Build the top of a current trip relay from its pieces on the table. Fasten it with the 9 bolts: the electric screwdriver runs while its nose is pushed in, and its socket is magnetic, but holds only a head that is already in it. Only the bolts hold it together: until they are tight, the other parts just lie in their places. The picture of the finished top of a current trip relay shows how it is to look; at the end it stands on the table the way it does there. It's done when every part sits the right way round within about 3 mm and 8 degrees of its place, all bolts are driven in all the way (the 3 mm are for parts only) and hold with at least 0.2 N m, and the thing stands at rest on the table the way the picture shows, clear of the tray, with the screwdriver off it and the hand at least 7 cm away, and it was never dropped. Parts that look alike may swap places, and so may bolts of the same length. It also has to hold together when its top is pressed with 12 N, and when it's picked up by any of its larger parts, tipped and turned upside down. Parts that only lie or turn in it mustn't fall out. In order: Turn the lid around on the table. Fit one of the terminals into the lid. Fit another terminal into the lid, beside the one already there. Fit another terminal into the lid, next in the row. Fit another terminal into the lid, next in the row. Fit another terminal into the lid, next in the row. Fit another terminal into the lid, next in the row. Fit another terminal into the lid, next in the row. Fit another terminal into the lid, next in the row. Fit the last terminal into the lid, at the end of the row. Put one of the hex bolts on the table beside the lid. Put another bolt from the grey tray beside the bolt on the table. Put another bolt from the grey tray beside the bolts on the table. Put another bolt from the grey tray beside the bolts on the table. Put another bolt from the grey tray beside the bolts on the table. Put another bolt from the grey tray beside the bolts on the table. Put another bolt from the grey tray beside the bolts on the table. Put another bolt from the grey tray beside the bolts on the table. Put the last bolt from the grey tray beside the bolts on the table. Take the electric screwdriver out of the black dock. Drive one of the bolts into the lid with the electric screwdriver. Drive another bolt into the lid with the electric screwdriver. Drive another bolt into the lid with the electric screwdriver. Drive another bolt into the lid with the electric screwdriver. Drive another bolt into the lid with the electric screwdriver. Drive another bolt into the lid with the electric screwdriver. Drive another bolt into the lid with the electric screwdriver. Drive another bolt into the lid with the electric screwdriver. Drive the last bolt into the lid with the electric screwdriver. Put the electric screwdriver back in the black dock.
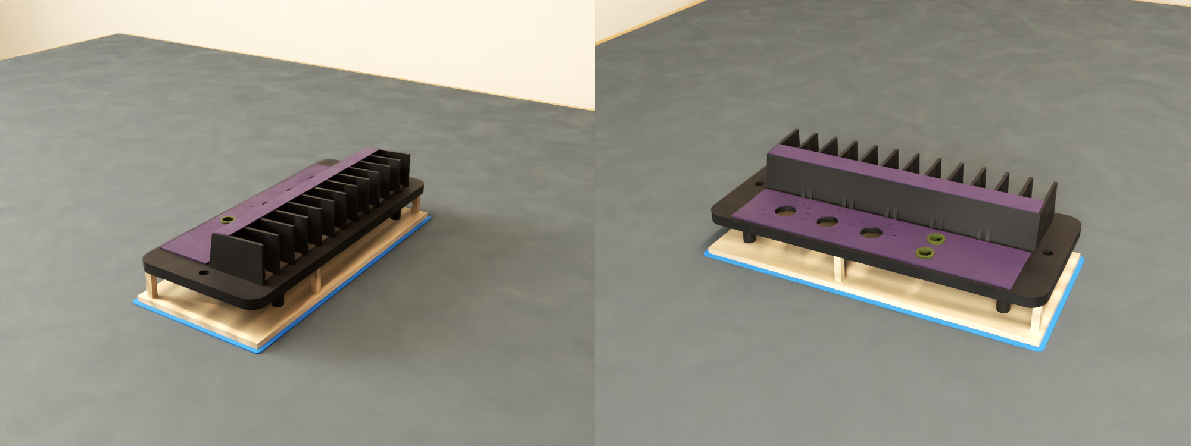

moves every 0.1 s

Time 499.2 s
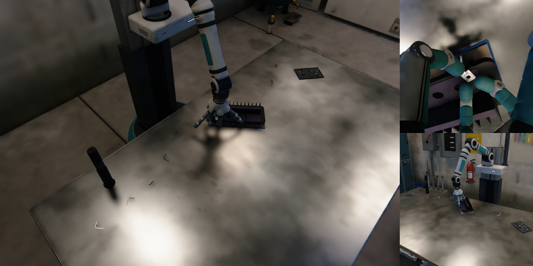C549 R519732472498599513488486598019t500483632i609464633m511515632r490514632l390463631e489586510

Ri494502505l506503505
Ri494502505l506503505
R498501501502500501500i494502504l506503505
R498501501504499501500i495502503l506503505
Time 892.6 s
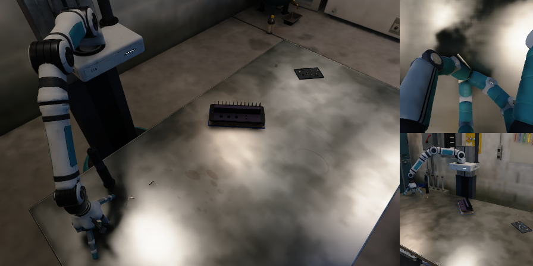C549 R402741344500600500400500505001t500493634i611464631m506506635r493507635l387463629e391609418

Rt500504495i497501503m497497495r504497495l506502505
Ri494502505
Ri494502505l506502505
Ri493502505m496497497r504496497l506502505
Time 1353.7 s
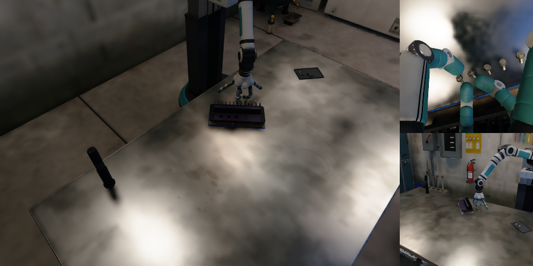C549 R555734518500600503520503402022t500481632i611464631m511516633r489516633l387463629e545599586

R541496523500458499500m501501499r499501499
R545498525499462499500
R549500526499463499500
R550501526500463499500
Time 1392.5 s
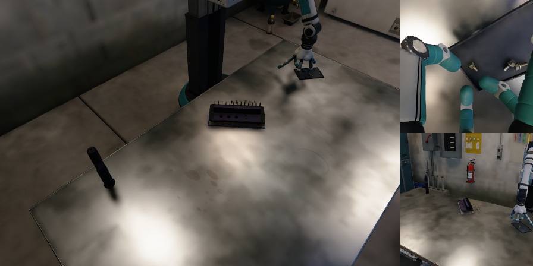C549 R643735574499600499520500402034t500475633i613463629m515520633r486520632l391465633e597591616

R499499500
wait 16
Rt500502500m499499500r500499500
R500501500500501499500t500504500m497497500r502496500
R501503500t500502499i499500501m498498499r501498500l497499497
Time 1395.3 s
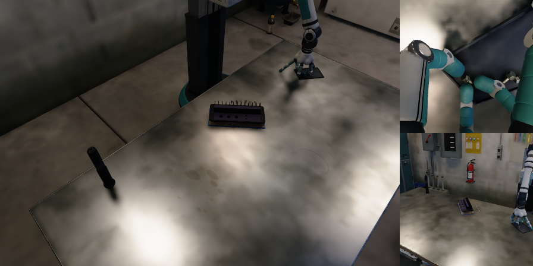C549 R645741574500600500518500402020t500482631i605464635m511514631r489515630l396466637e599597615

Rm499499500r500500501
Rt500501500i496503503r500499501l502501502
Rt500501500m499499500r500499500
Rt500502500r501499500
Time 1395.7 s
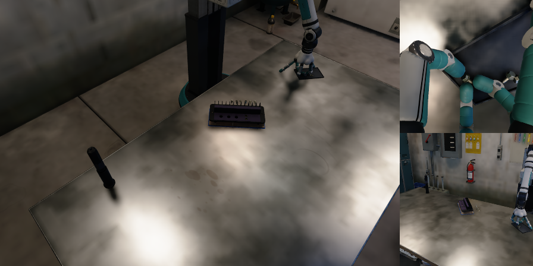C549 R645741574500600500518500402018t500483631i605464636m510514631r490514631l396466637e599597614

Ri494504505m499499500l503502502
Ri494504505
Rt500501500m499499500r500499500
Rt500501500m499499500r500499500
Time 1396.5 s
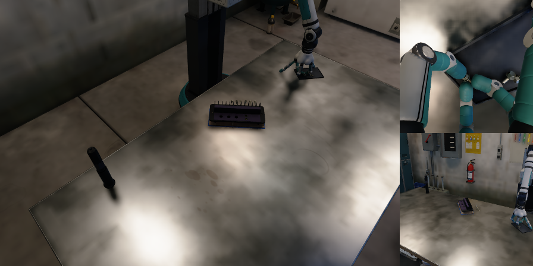C549 R645741574499600500518500402013t500486630i605464635m508512631r491512631l398466638e599597614

Ri495504504m499499500r501499500
Rt500501500l500501500
hold
hold
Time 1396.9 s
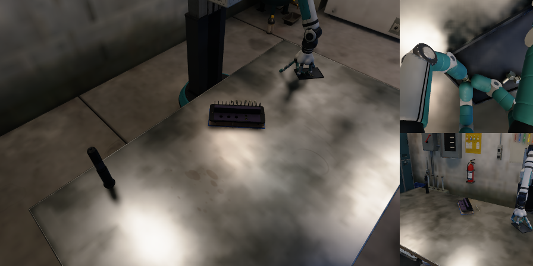C549 R645741574499600500518500402012t500487630i605464635m508511631r491512631l397466637e599597614

Ri494504505m499499499
R498502500r501499499
R498501500t500501500
Ri496504504
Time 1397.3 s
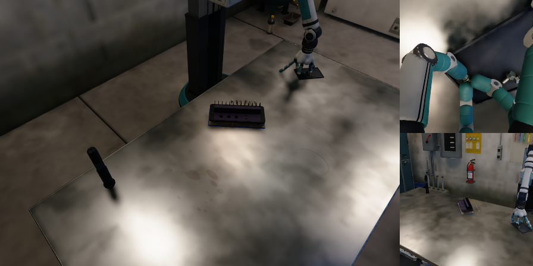C549 R645741574499600500518500402011t500487631i605464636m508511631r491512631l397466638e599597615

R498500500m499499500r501499500
Ri497503503
Ri498502502r502499500
R499500499t500501500
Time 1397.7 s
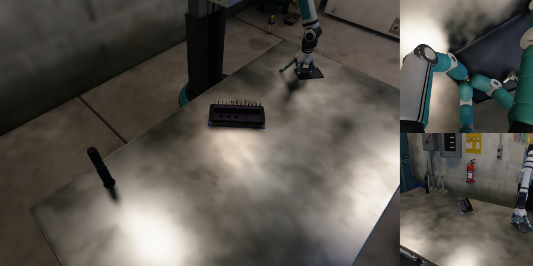C549 R645741574499600500518500402011t500488631i605464636m508511631r491511632l398467638e599597615

R499499499m498499499r502499499
hold
R499498499m498498499r502498499
R499495500
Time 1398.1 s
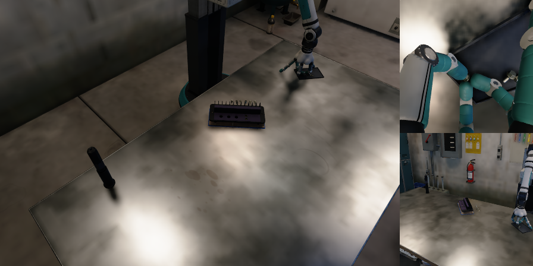C549 R645741574499600500518500402010t500488631i605464636m508510632r492511632l398467639e599597615

R500493500
R499490500t500501500
R498489500
R498492500t500502499l496498497
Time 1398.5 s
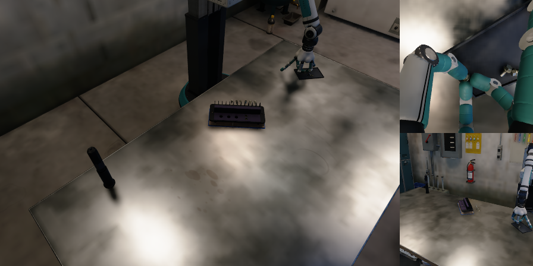C549 R645737574500600500518500402009t500488631i603466637m508510632r492510632l402468641e598594615

Rm497499499
R499499500
hold
Rt500501500
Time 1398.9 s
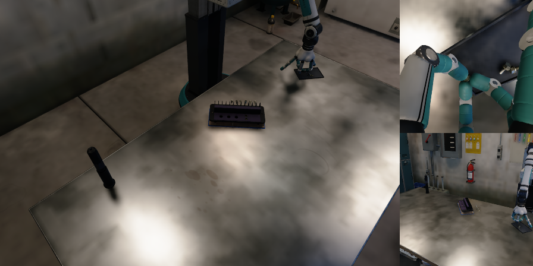C549 R645737574500600500518500402008t500489631i603466637m508509632r491510632l400467640e598593615

R498499500r503498498
R494499498
R488499495501501500500m497498498
R478498490
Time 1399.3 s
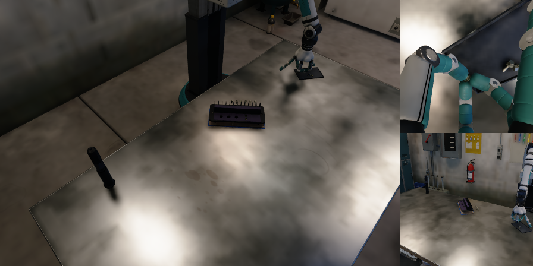C549 R643737573500600500517500402008t500489631i603466637m508509632r492510632l400467640e597593615

R467498485500502500500
R459497481500503500500
R453497479500503500500
R451498477501503500500
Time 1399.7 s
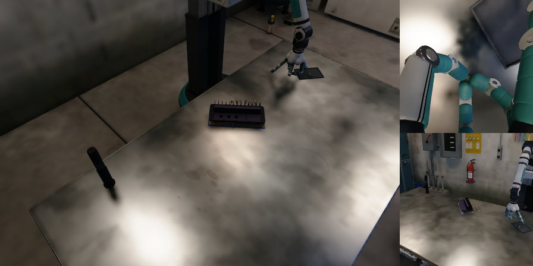C549 R627736565500600501514501401007t500489631i603466637m508509632r491510632l400467640e589589609

R451499476501503500500m497499498r504499498
R452499476500503500500
R452499476500503500500
R453499476500503501500
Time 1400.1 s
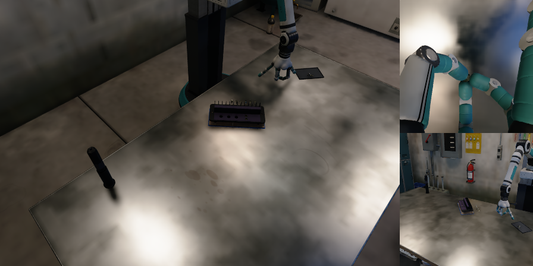C549 R607736554500600502510501400007t500489631i603466637m508509632r492510632l400467640e578588602

R453499477500503501500
R454498478500503500500
R454497478500503500500
R455497478500504501500
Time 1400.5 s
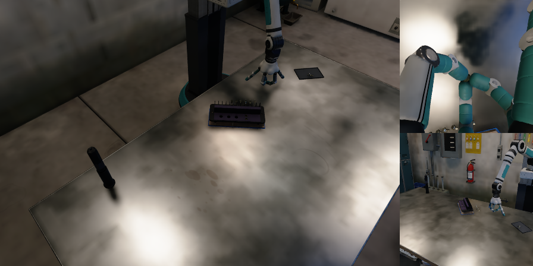C549 R590735545500600502506502400007t500489631i603466637m508509632r492510632l400467640e566588596

R455497478500504501500
R454497478500503500500
R453497477500503500500m496499498
R453498478500503500500
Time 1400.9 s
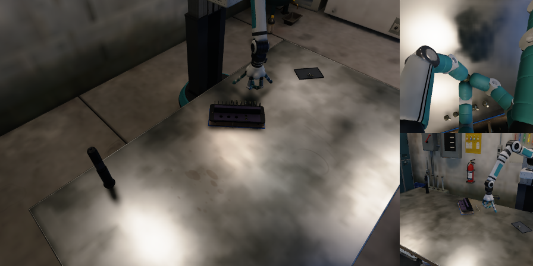C549 R568734533501600503500503400007t500489631i603466637m508509632r492510632l400467640e554590591

R453498479501503501500
R453499479500503501500r504500498
R454500477500503500500
R456500478500503500500
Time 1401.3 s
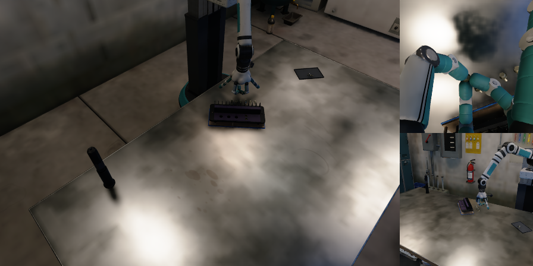C549 R549734523501600504496504400007t500490631i603466637m508509632r492510632l400467640e543594588

R460501479
R469504483500502501500
R480508488
R490510493
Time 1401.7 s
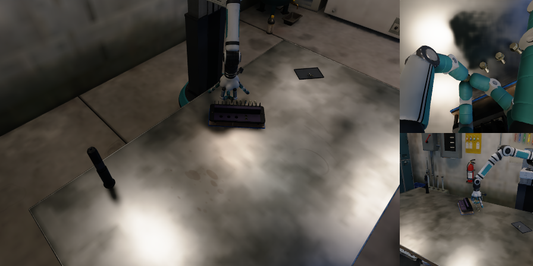C549 R536736516500600504493504400007t500490631i603466637m508509632r492510632l400467640e536602585

R496508497
R499504499
hold
Rr505500498
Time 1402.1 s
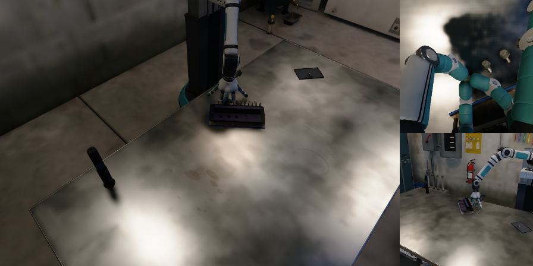C549 R534739514500600504493504400007t500490631i603466637m508509632r492510632l400467640e535605584

hold
hold
R500499501m496500499r504500499
R500501501
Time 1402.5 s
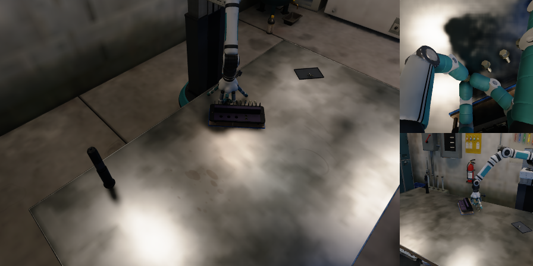C549 R534739514500600504493504400008t500490631i603466637m508509632r492510632l400467640e535605584

R500502500t500499500l497499497
R499503500i501500499m499499499r502499499l496499497
R499502500i502500499l495499496
R499502501
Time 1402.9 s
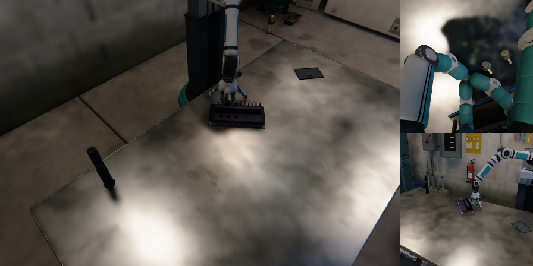C549 R534741513500600504493504400008t500489631i603466638m508509632r492510632l399467639e535606584

R500502501i503499497r501499499l495499496
R500502501i503499498l495498496
Rm499500499r501500499l495499496
R500501502499500499500t500497501i504499497m500503500r500502500l494499495
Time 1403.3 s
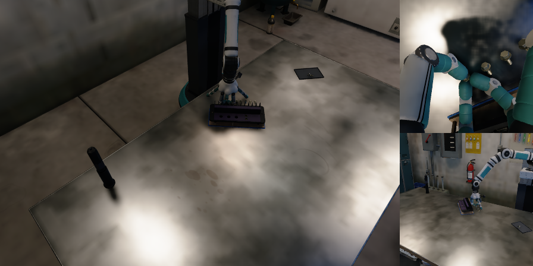C549 R534741513499600504493504400008t500489631i606465635m508509632r492510632l398466638e535607584

Rt500494501i506498495m502505500r498505500l491498493
Rt500493502i506498495m503506501
Rr498504501l491497492
Rl493498493
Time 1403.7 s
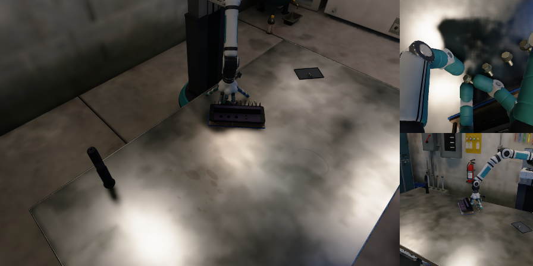C549 R534742514500600503493503400019t500482633i612463630m510514632r490514632l390465632e535607584

Rl496499496
Rr499501501l496499496
Rl498499498
Rm501502501r499502501
hold
Rr498502501l496499497
hold
Rl498499498
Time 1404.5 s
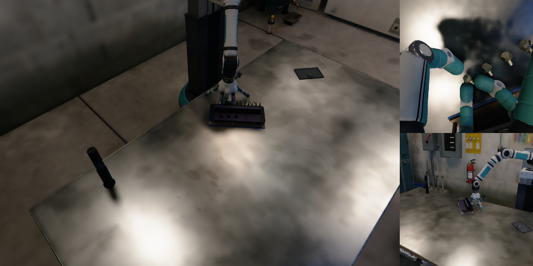C549 R534742514500600503493503400021t500481633i613463629m511515633r489515632l388464630e535607584

hold
hold
hold
hold
Rm500501501
hold
hold
Rr500500501
hold
hold
Rm500500501
hold
hold
hold
hold
hold
Rm500501500
Rr500501500
hold
hold
hold
hold
hold
Rm501500500
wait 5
Rm500499501r500500501
hold
hold
hold
hold
R500498501
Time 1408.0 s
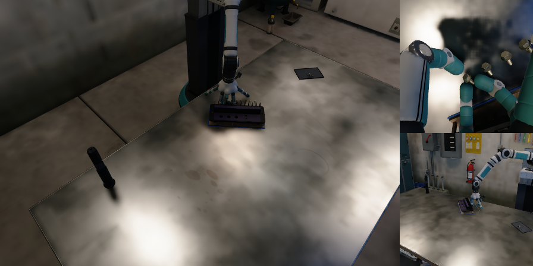C549 R534741513500600503493503400021t500481633i613463629m511515633r489515633l387463629e535607584

R500496501m500500499
R500492501
R501487502r500500499
R505483505
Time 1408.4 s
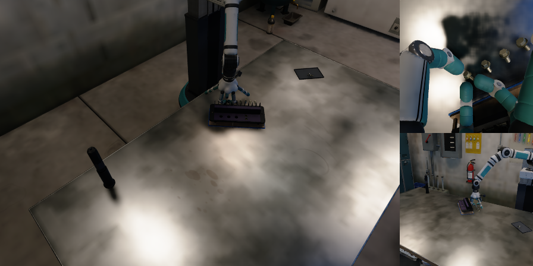C549 R534739514500600503493503400021t500481633i613463629m511514632r489515633l387463629e535604584

R512483510500501500500
R522485516500504500500
R533489520500506500500
R542493522500506500500
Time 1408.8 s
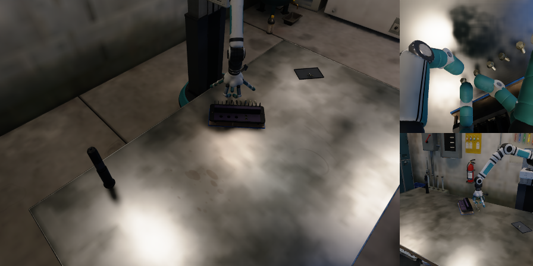C549 R541733518501600503489503401021t500481633i613463629m511515632r489515632l387463629e540596587

R546495523500506500500
R545495523499506500500
R545495524499506500500t500503499m499498500r502498500
R545495525500505500500t500503498i499500501m499499499r501498499
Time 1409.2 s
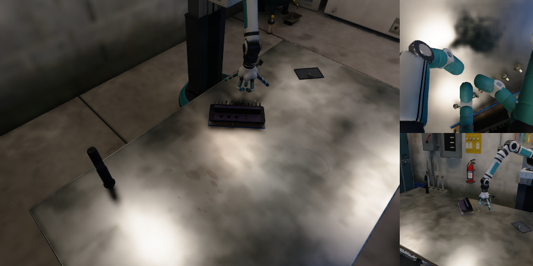C549 R562731529500600502479502402020t500482633i613463629m511514632r489515632l387463629e551589591

R546495525500505500500t500507495i496501503m496495496r504495496l503501503
R547496525500505500500t500510493i494502505m494493494r505492494l506502506
R548496524500506499500t500508495i494502505m495494496r504494496l507503506
R547497522500506499500t500504498i494502505l507503506
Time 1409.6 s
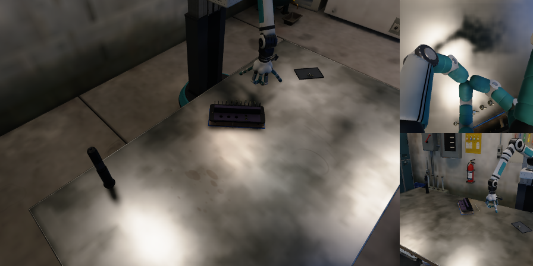C549 R582730540500600502471502404004t500491627i608465633m507509628r493508628l392465634e562585596

R546497521500505500500t500493506i505499496m503504505r498505505l495499495
R546497522500505500500
R547497523500505500500t500493505i507498494r498505504
R547497523500506499500
